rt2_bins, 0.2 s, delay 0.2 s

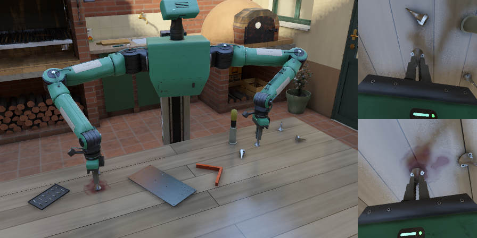R 524 -439 811, -1 0 -100, -100 0 1, 7. L 347 380 859, -1 -2 -100, -100 1 1, 7. Base. Camera 1727 -216 1637, -90 12 -42, 14 99 -2

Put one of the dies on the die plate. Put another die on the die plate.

0 128 128 128 128 128 128 255 145 96 129 127 127 111 255 128 128 128
